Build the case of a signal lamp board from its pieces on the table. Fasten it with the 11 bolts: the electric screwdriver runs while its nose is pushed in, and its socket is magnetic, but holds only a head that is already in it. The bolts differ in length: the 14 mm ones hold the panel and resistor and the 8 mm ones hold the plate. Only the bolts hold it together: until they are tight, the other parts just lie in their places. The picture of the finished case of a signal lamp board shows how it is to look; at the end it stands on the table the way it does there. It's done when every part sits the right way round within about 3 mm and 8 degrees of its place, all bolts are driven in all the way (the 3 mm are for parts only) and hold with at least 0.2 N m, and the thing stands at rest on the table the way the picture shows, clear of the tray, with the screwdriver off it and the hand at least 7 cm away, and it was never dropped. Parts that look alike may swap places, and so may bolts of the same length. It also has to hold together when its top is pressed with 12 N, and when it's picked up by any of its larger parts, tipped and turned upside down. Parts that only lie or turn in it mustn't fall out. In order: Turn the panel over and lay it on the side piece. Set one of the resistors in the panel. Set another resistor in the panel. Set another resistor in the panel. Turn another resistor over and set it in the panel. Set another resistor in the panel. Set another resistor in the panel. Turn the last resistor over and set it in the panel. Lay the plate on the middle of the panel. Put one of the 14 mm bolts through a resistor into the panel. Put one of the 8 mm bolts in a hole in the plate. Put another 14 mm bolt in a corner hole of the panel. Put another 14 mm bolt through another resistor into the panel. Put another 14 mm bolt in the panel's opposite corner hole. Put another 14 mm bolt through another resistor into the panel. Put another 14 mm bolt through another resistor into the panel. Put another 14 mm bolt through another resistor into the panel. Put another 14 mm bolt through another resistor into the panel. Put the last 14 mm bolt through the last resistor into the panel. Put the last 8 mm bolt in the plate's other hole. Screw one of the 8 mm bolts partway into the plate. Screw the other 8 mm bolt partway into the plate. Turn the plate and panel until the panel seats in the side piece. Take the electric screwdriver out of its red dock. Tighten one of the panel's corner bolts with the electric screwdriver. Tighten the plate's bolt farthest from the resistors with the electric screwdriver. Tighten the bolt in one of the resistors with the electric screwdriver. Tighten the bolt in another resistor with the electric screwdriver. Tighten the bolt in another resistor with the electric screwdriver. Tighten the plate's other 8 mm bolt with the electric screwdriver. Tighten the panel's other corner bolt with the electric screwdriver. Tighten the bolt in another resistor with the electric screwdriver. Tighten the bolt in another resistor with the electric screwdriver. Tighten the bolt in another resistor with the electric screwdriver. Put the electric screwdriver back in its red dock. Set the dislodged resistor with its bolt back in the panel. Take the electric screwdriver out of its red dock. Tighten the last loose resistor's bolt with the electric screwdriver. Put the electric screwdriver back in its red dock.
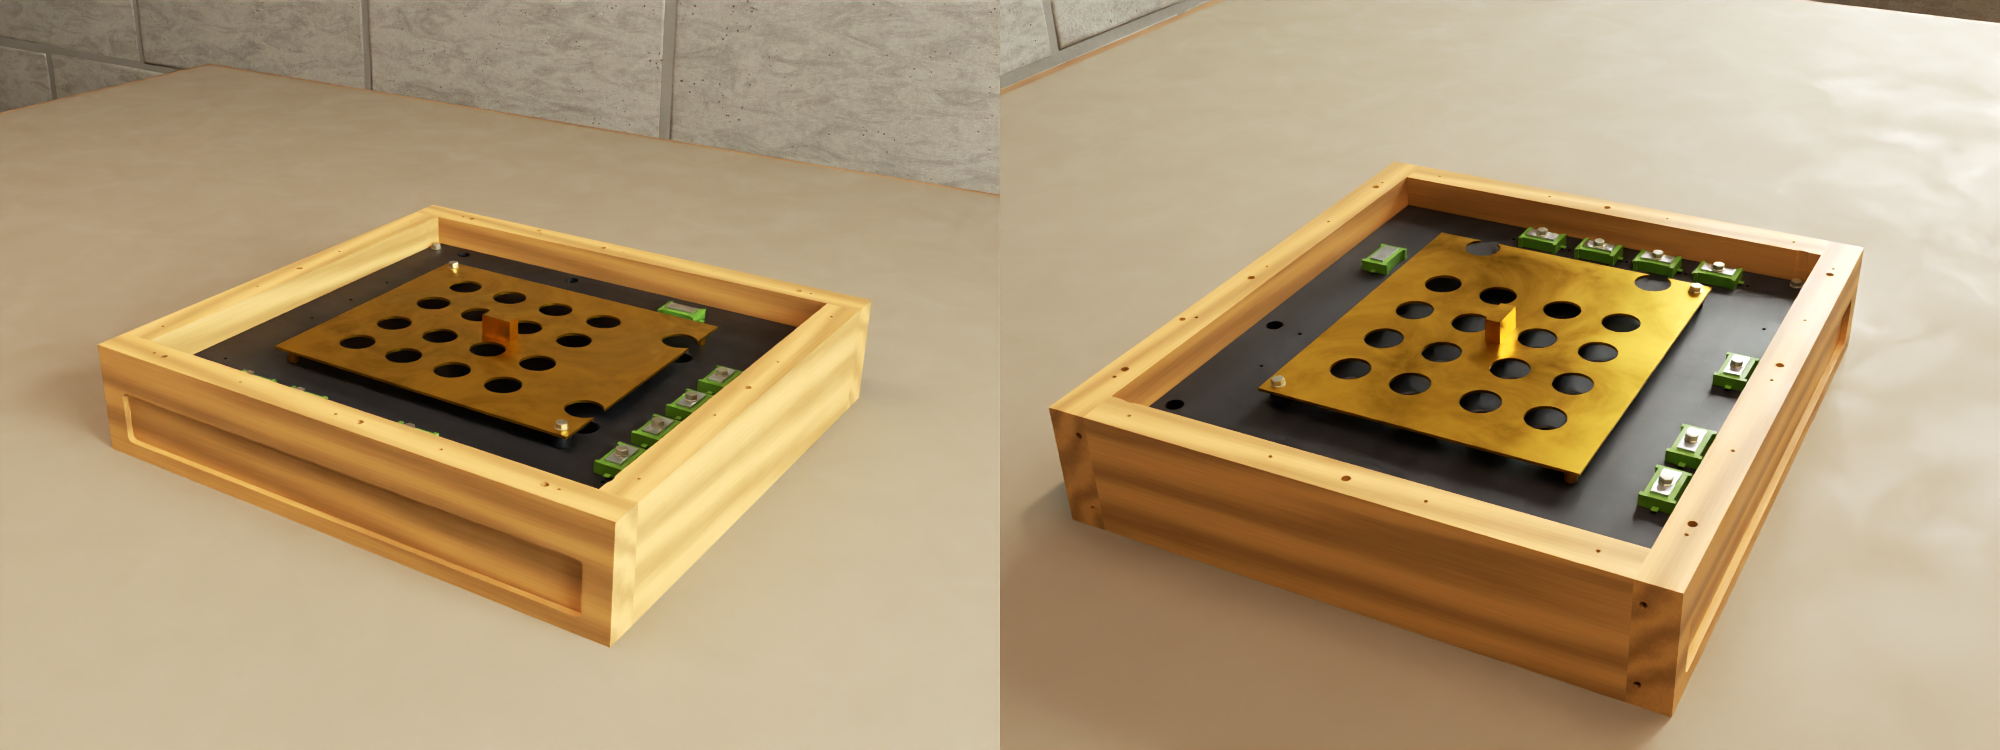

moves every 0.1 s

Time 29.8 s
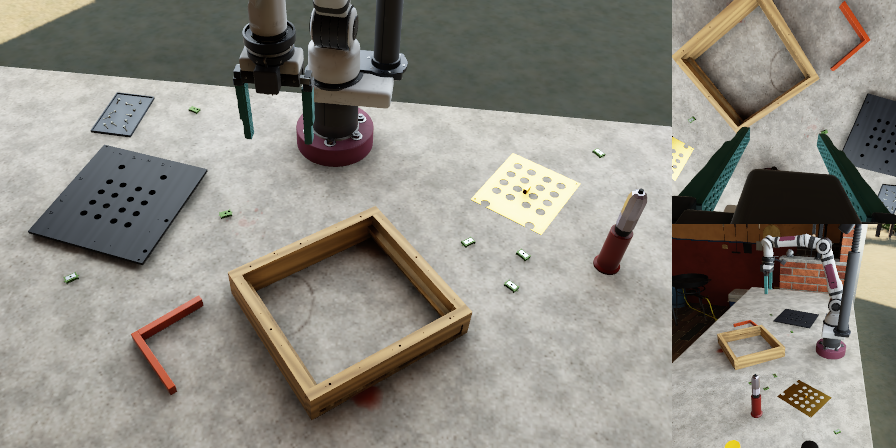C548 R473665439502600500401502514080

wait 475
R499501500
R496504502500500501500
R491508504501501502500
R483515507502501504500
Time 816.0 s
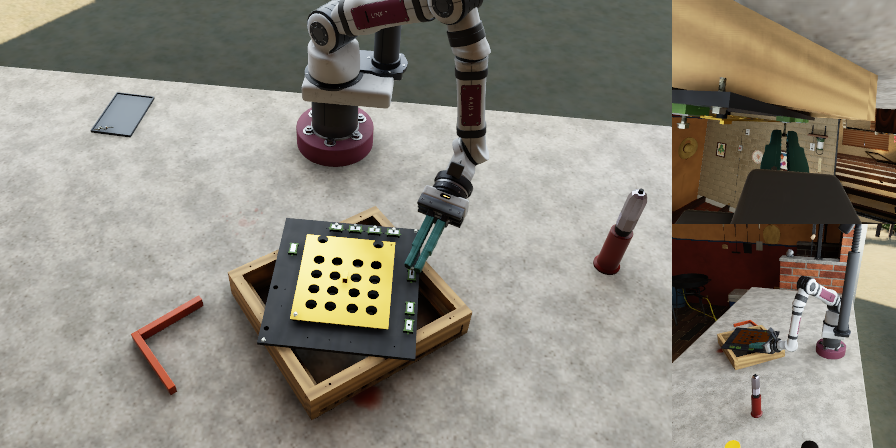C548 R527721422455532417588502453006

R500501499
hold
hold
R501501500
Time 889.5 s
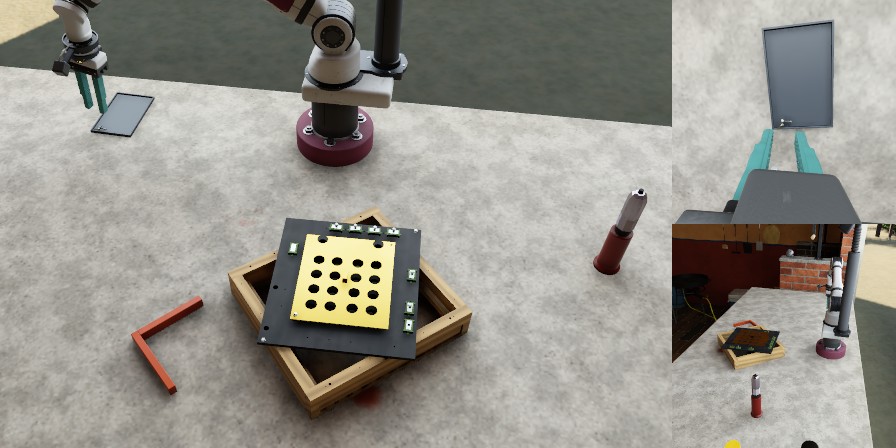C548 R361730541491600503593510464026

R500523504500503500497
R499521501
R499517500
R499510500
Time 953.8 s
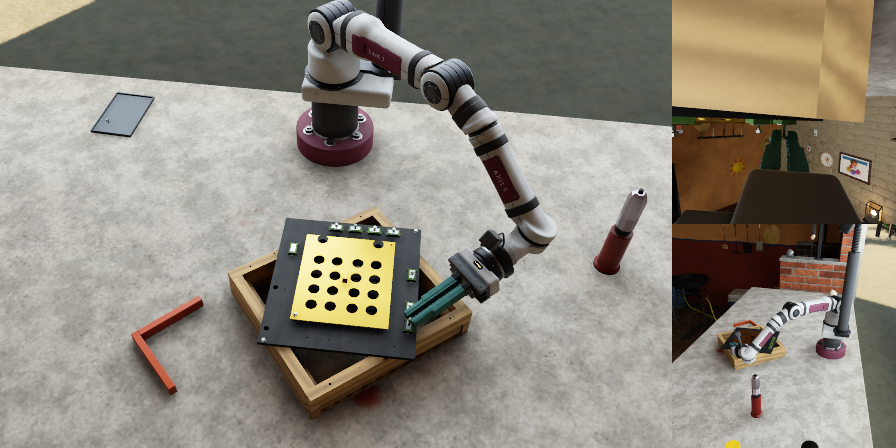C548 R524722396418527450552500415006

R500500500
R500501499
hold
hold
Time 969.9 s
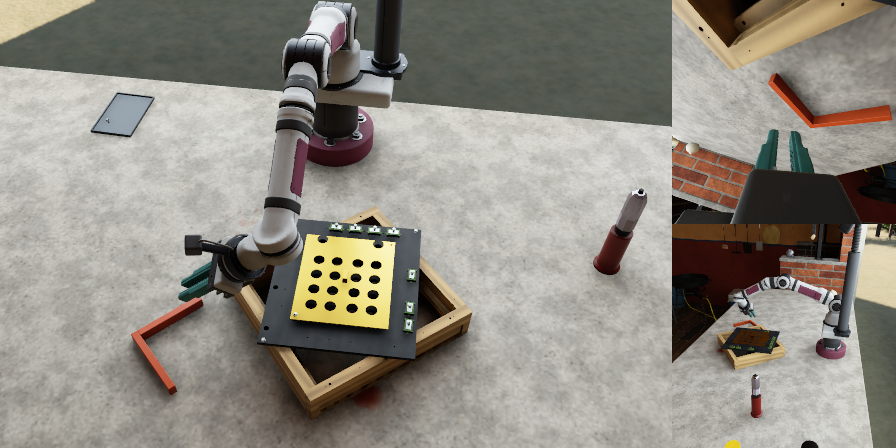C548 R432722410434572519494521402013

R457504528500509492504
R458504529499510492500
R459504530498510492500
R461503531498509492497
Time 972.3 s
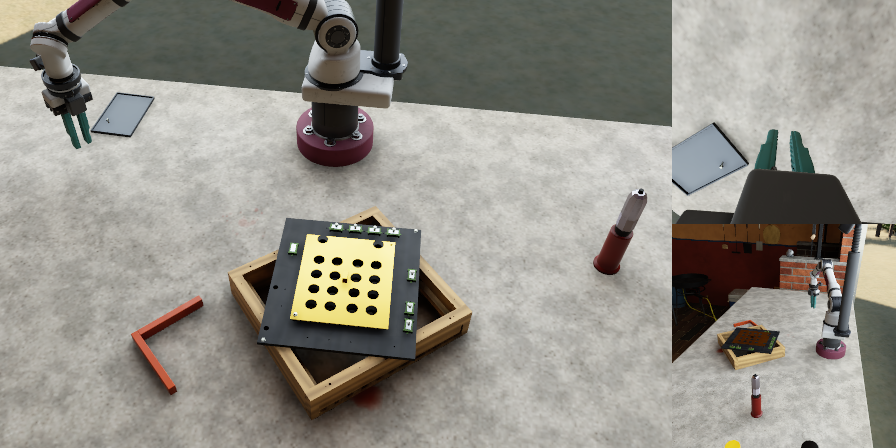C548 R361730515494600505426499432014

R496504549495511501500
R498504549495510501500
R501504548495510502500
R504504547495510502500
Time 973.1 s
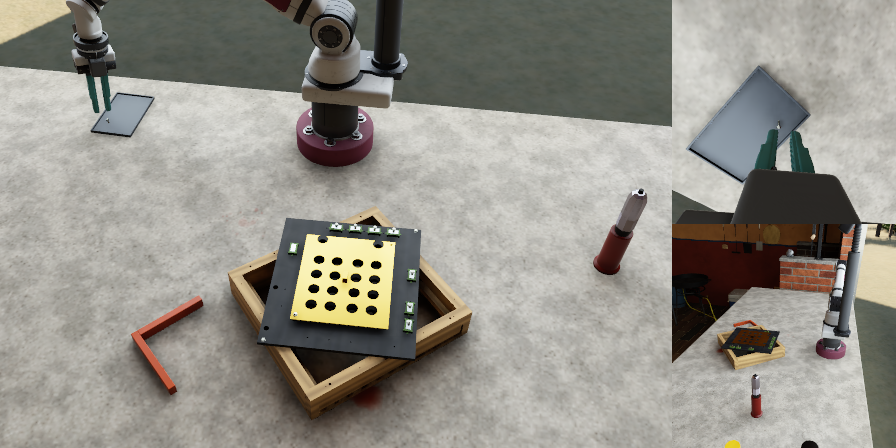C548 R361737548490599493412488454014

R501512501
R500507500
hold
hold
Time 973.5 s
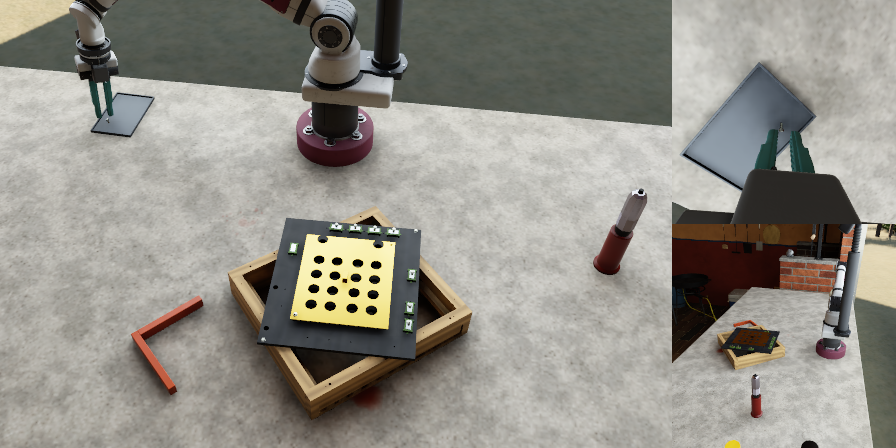C548 R361740549490599493412488454014

hold
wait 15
R501501500500499500500
R501502500501497500497
R501504500501496500507
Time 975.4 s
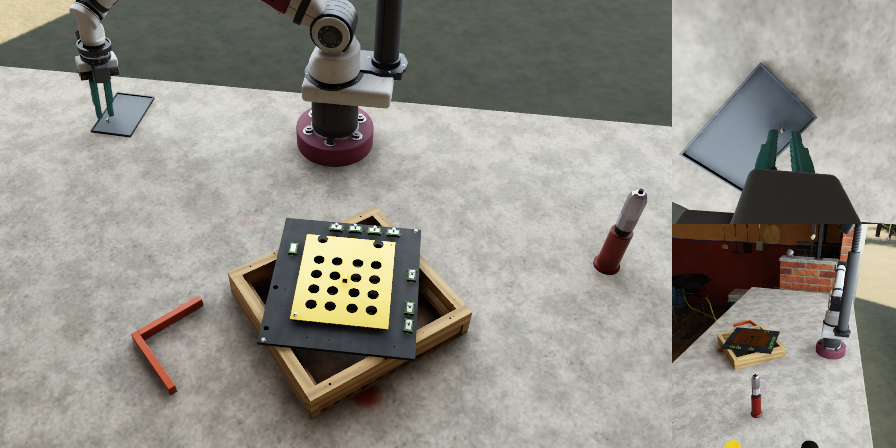C548 R361740549490599494413488452014

R501505500500496500500
R501505501500497501500
R500503501500498501500
R499503500
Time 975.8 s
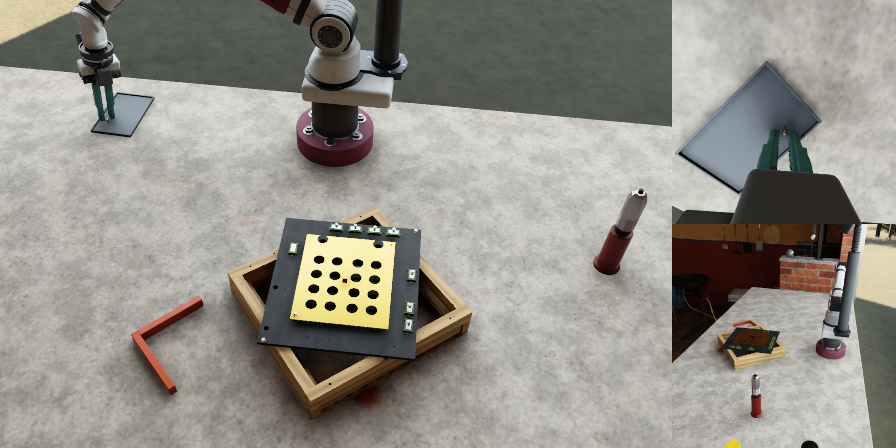C548 R362742549490599493415488448011

R500503500
R500503500
R500503500
R500500500
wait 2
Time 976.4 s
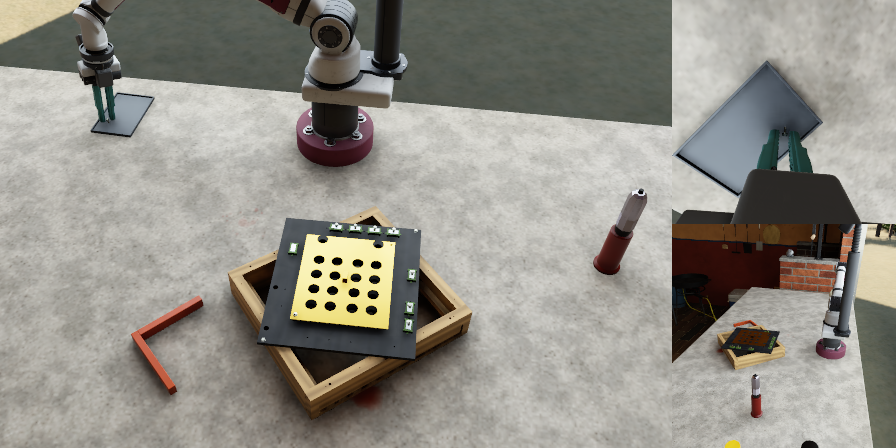C548 R362743549490599493415488448011

hold
hold
hold
hold
R500500500500500500489
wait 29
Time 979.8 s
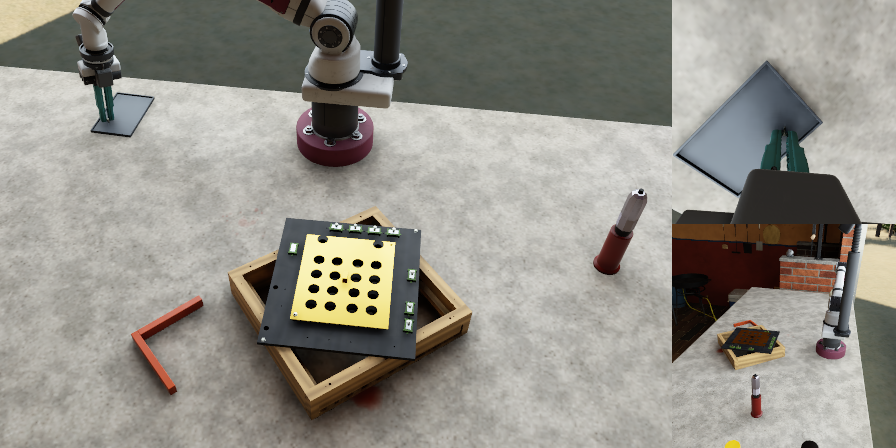C548 R362743549490599493415488448006

R499497500
R500491500
R500481499
R500471498500499499500
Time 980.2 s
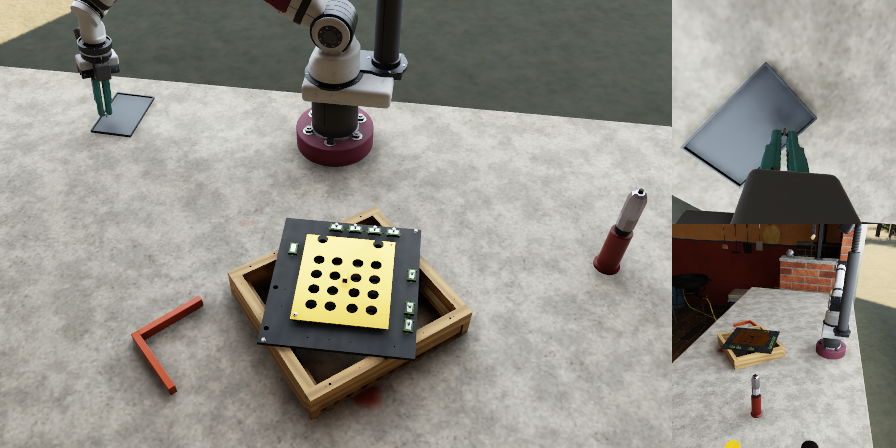C548 R362739549489599493415487448006

R500469491501498498500
R501474481502497498500
R502483467502495497500
R504490454503493495500
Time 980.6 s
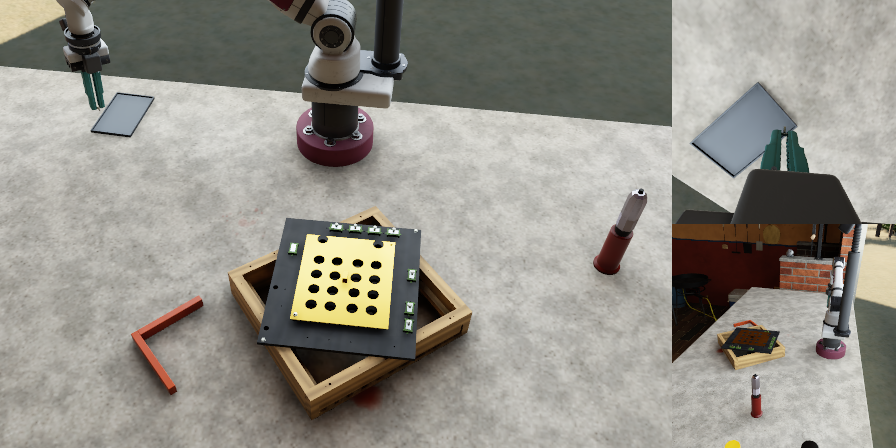C548 R362728541492600496418491444006

R507495445505492495500
R510498443505492495500
R513500443505492496500
R515500443506492496500
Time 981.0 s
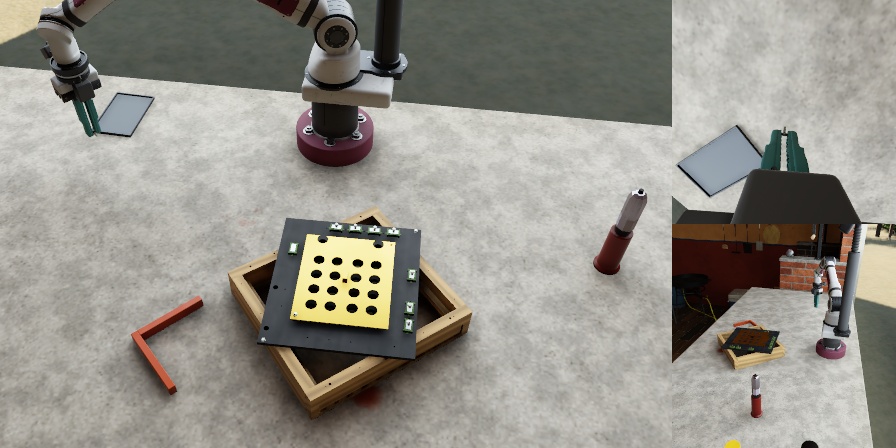C548 R367727514500600505426503433006

R518499445506492497500
R521498447506492497500
R523497449507492498500
R525496451508492499500
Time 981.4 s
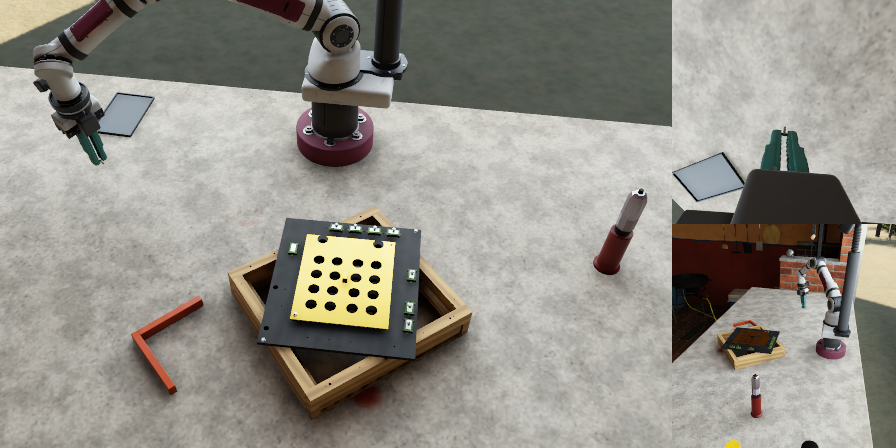C548 R377726491501599516435513426006

R527497452507492500500
R528498454507492500500
R529499455508492501500
R529499457508492501500
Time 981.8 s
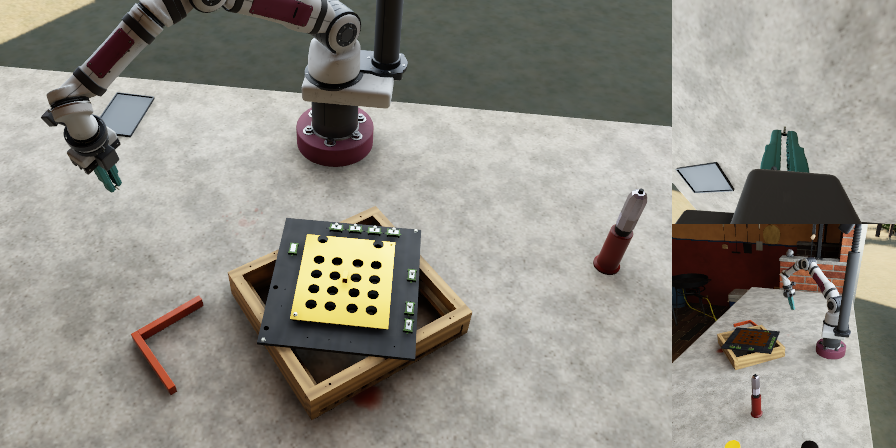C548 R388725474498596527442521421006

R531499459508492502500
R535498462508492503500
R538496464507492504500
R539495465507492505500
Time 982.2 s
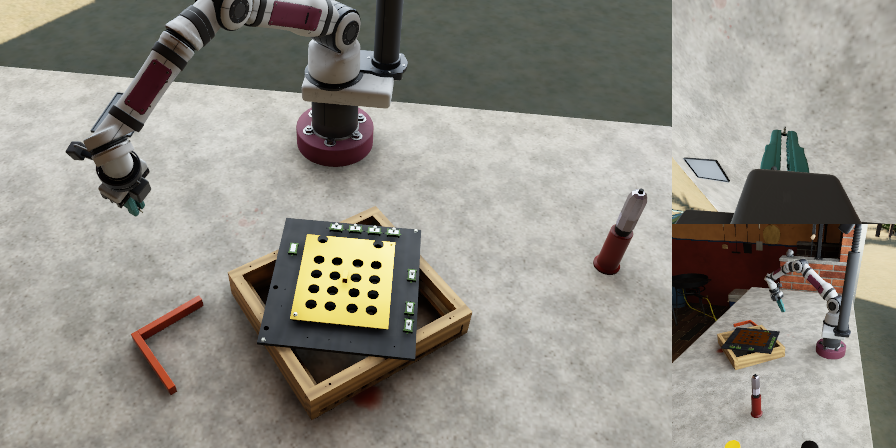C548 R405723456487591538452528417006

R540497467507492506500
R540498469507492506500
R541498471506492507500
R544497474506492508500
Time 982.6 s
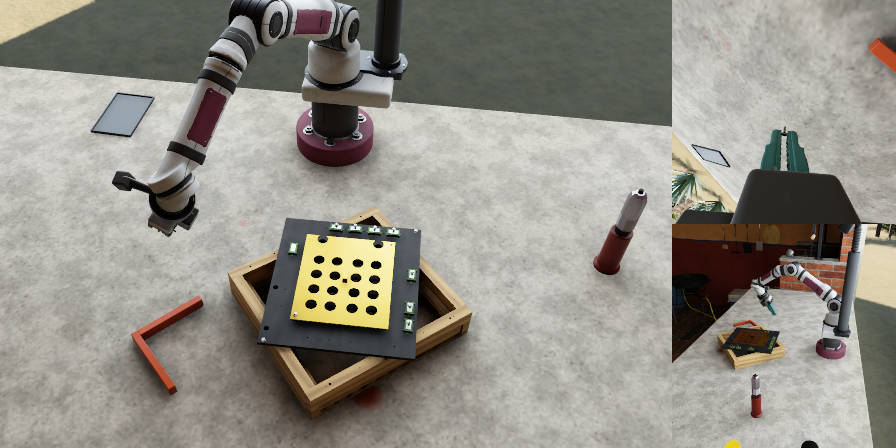C548 R420722445474586545458532415006

R545496477505492509500
R545496479504492509500
R546497481504492509500
R545499484504491510500
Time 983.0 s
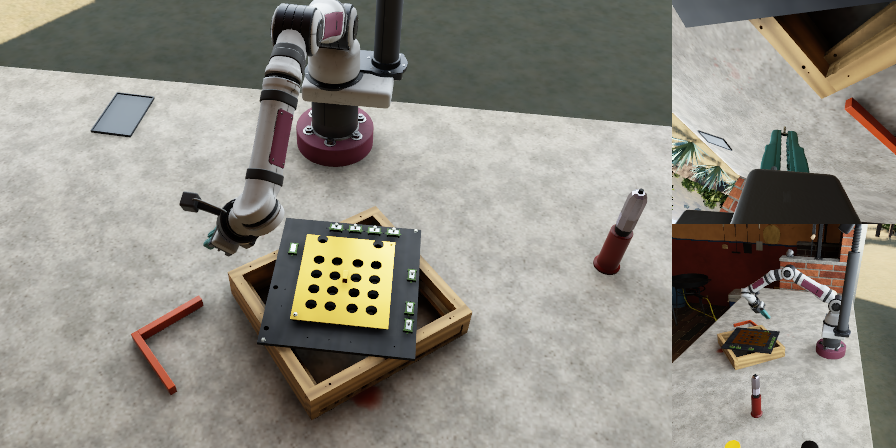C548 R442720435454576546465532412006

R545498486503491510500
R547496487502491511500
R547495490501491511500
R546496492500490511500
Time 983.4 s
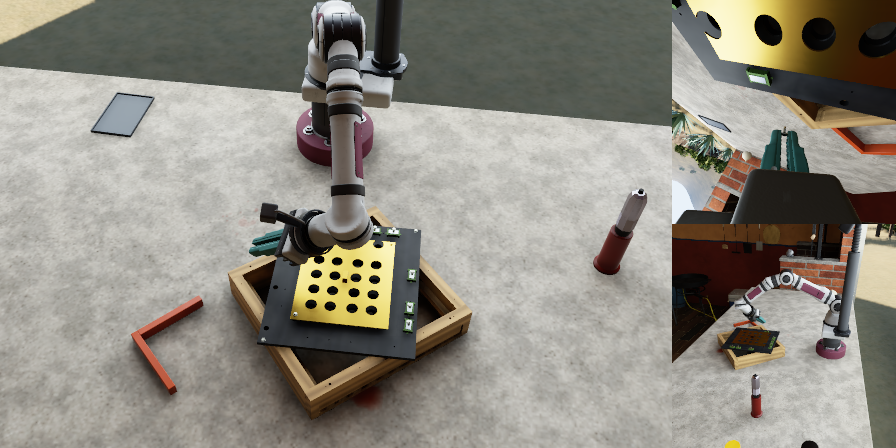C548 R462718430435566539473529408006

R546496494499490511500
R547496497498490512500
R546497501497489512500
R546497503497489512500
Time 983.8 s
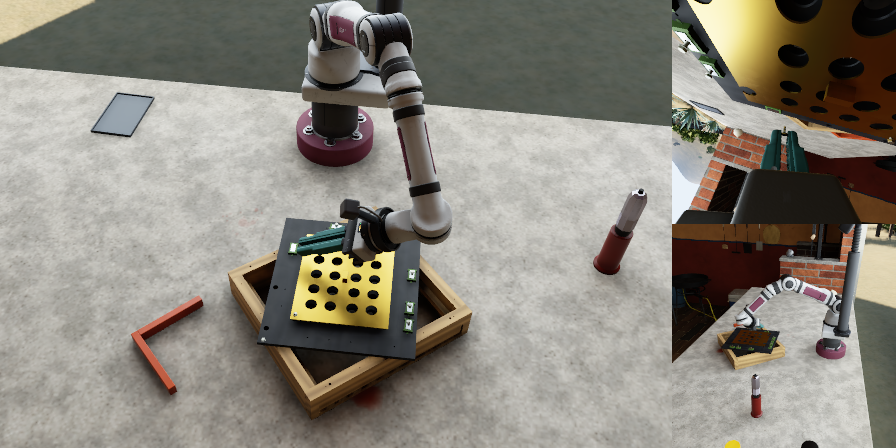C548 R482717430419553525485521403006

R545496504496489511500
R544496505495488511500
R545496507494488511500
R545496509493488511500
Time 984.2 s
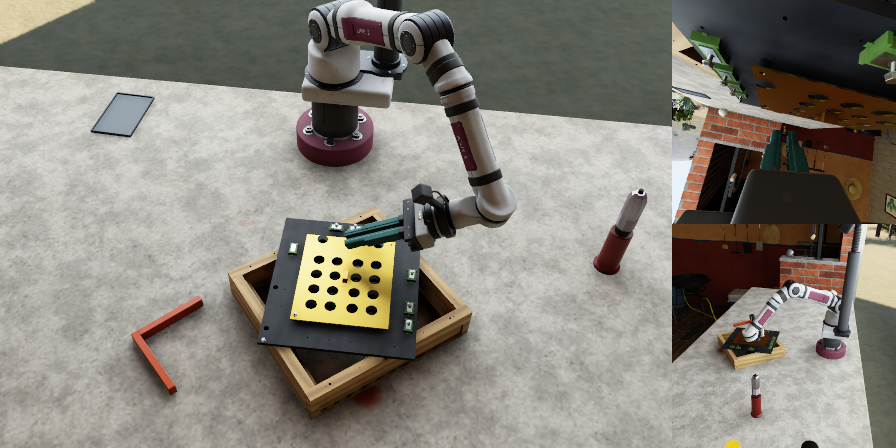C548 R501715433408540505500511401006

R543497510492487510500
R540498511492486510500
R531502510493489508500
R521508507495493505500
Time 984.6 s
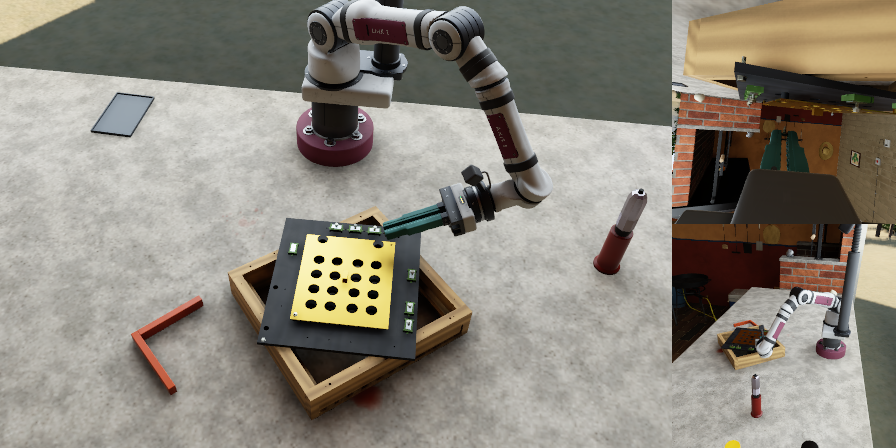C548 R517715437405527484517501401006

R511513504498496503500
R504515501
R500511500
hold
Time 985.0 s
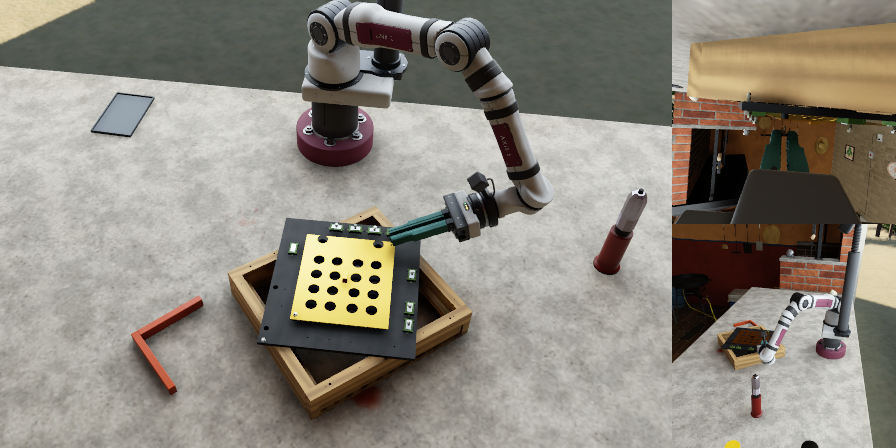C548 R518720438405525482519500402006

hold
hold
hold
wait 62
R501501500
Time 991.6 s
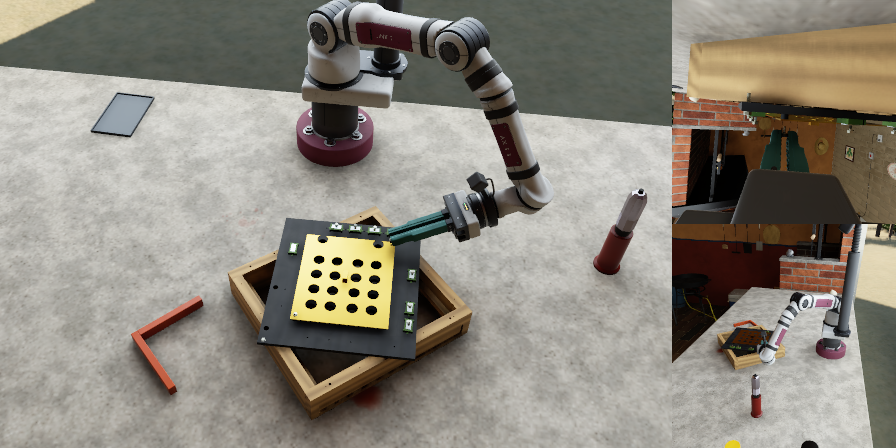C548 R518720438405525482519500402006

R501502500
R500503500
R500503500
R500503500
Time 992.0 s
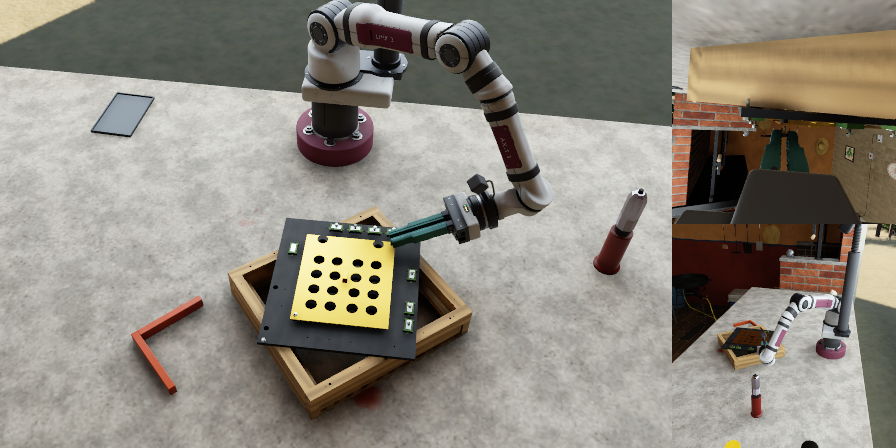C548 R519721438405525482519500402006

R500503500
hold
hold
R500500501
hold
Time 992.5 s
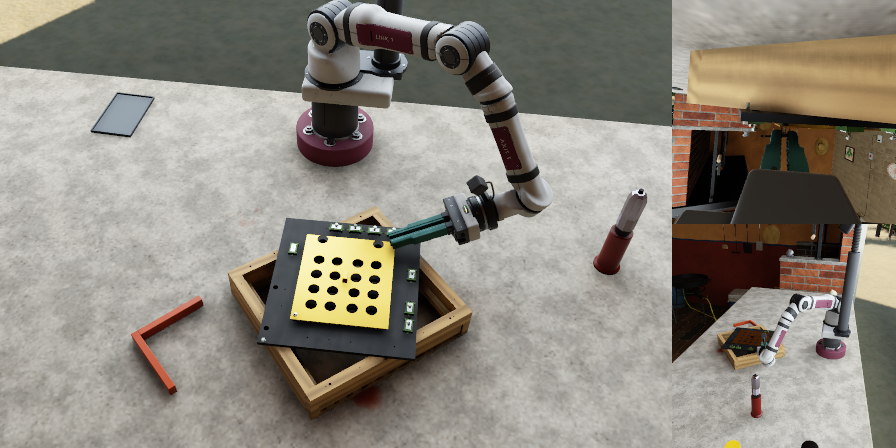C548 R519722438405525482519500402006

R500501500
hold
hold
hold
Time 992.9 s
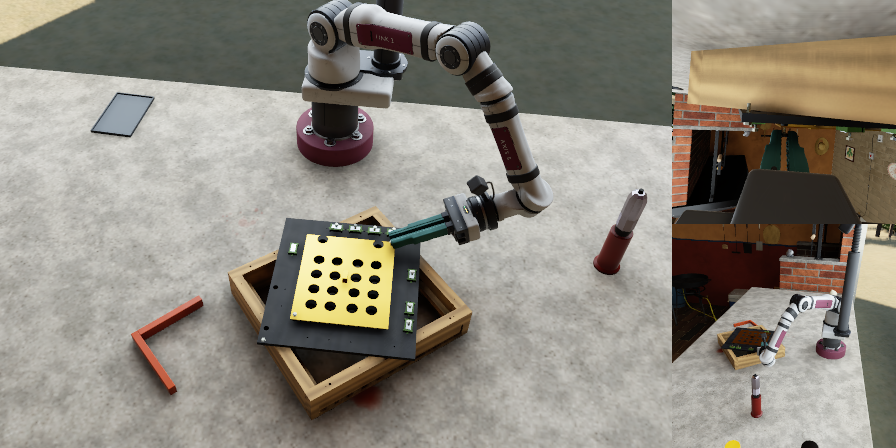C548 R519722438405525482519500402006

hold
hold
hold
hold
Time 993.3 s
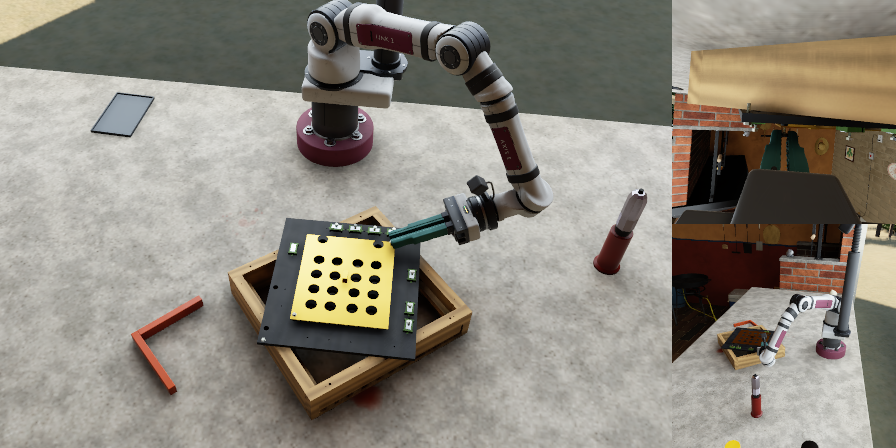C548 R519722438405525482519500402006

hold
hold
hold
hold
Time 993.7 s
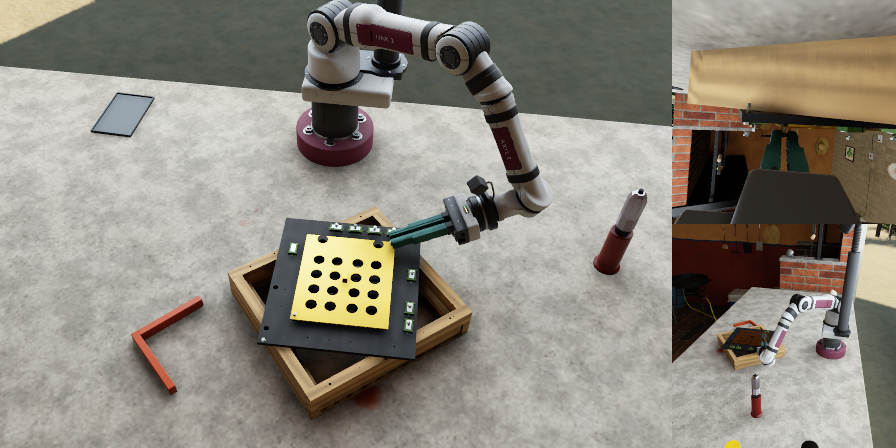C548 R519722438405525482519500402006

hold
hold
hold
hold
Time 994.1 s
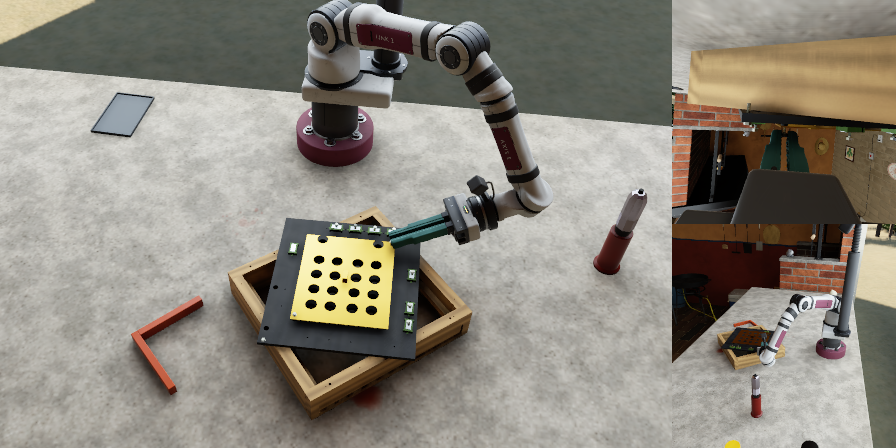C548 R519722438405525482519500402006

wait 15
R499500500
R499499500
hold
R500499500
hold
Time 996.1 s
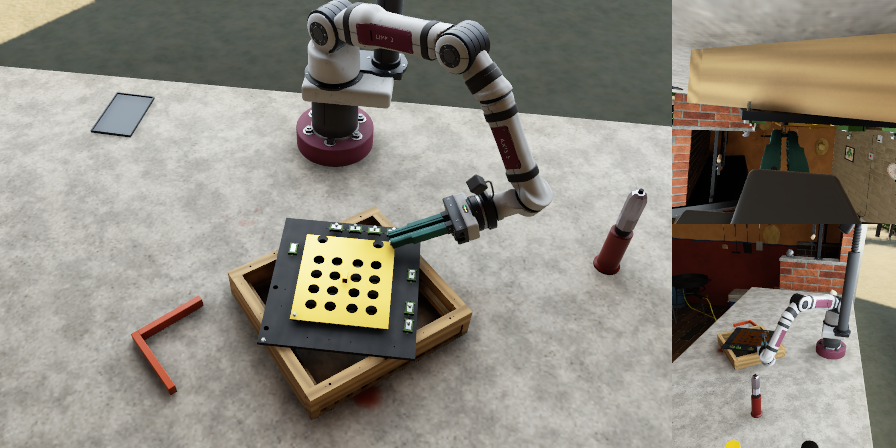C548 R518721438405525482519500402006

R501501500
hold
hold
hold
R500501501
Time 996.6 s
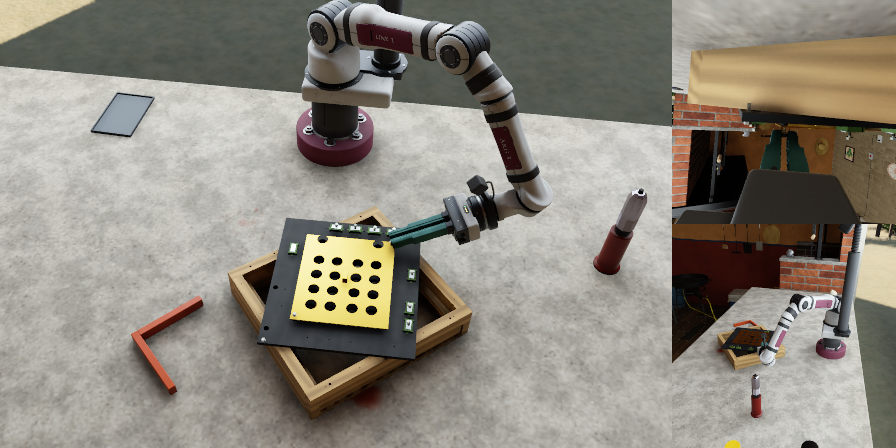C548 R519722438405525482519500402006

hold
R499500500
R499500499
hold
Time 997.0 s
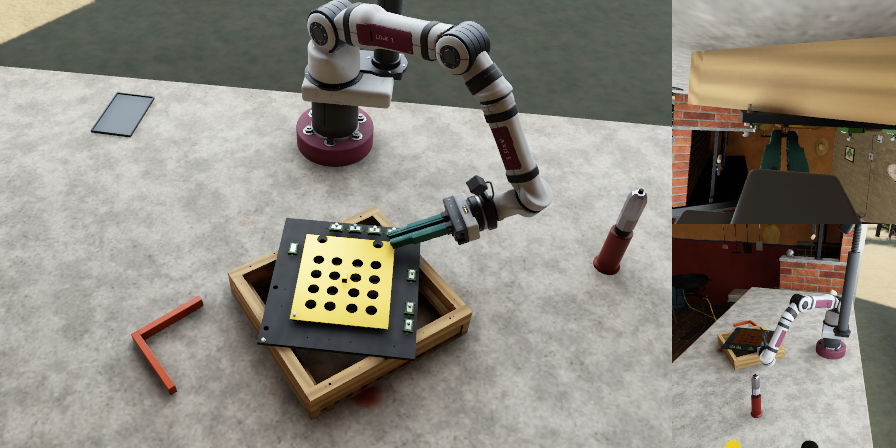C548 R518722438405525482519500402006

R500500499
hold
R500501500
R500502500
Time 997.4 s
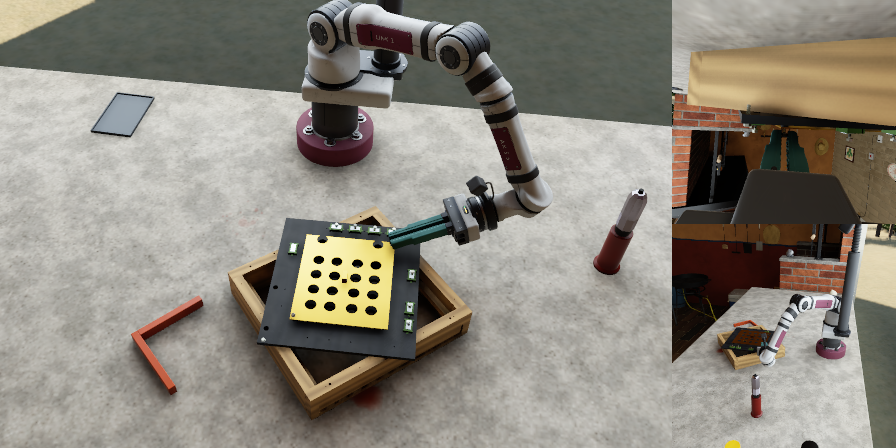C548 R518722438405525482519500402006

R500502501
R500502501
R500503500
hold
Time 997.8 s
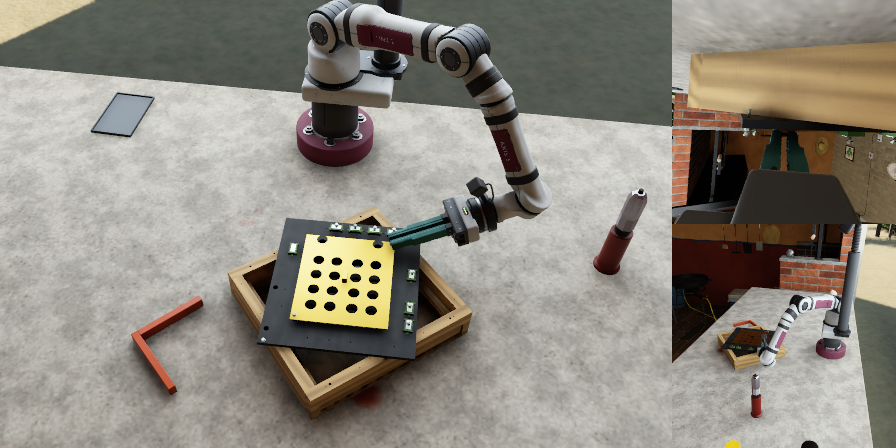C548 R519723438405524482519500402006

R500500500
hold
hold
hold
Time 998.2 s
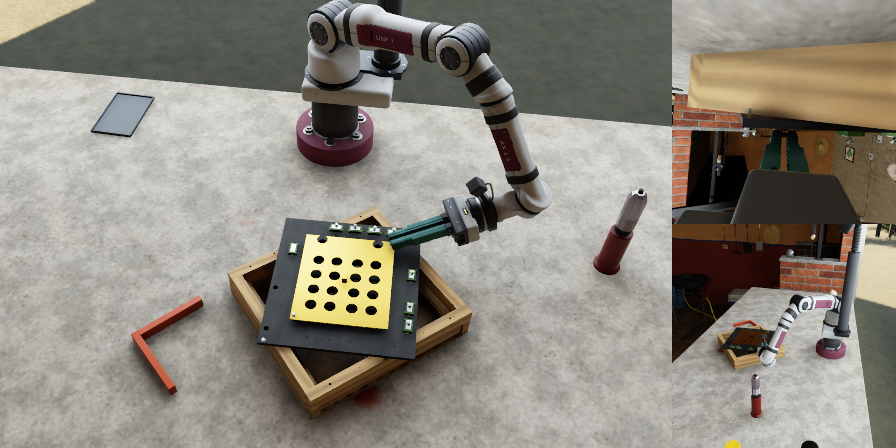C548 R519723438405525482519500402006

hold
hold
hold
R500500500500500500514
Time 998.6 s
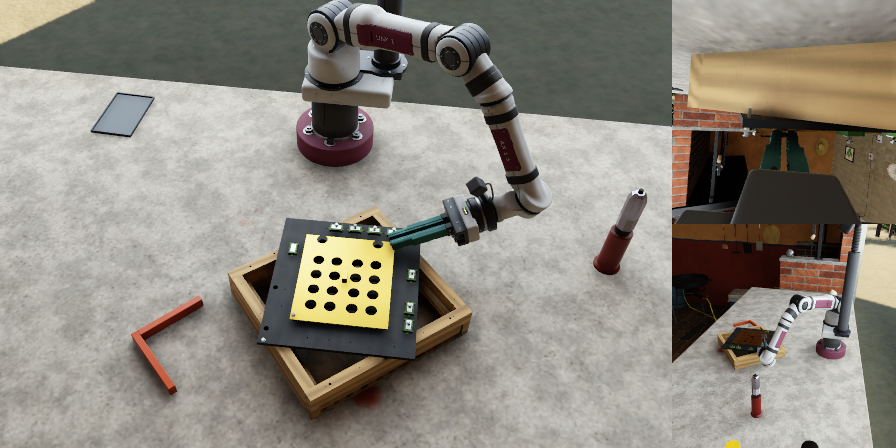C548 R519723438405525482519500402006

R500500500499500500507
hold
hold
R500499500
